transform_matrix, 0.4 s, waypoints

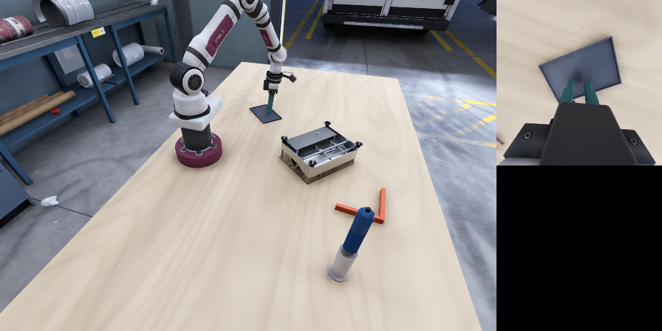R 181 361 25, -8 -2 -100, -28 96 0, 20. Camera 400 -648 591, -23 71 -66, 95 30 0
matrix: -0.955 -0.285 -0.079 0.181 -0.284 0.959 -0.020 0.361 0.082 0.004 -0.997 0.025; gripper: 0.020

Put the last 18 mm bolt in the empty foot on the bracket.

matrix: -0.955 -0.284 -0.082 0.183 -0.284 0.959 -0.020 0.362 0.085 0.004 -0.996 0.025; gripper: 0.021
